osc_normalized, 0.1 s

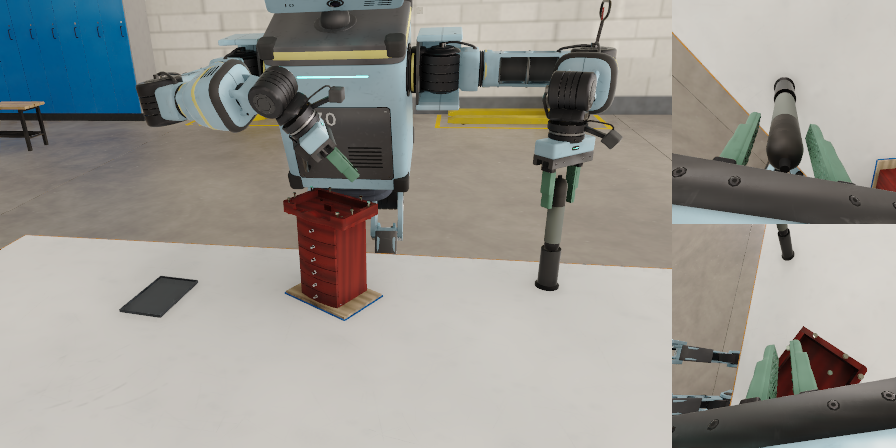R 464 93 263, -22 61 -76, 96 29 -4, 15. L 379 489 192, 1 -1 -100, 64 -77 1, 52. Base. Camera 1450 275 575, -90 -20 -38, -20 98 -4

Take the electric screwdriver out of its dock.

[0.000, 0.000, 0.000, 0.000, 0.000, 0.000, 0.73, 0.000, 0.000, 0.000, 0.000, 0.000, 0.000, 0.05, 0.000, 0.000, 0.000]
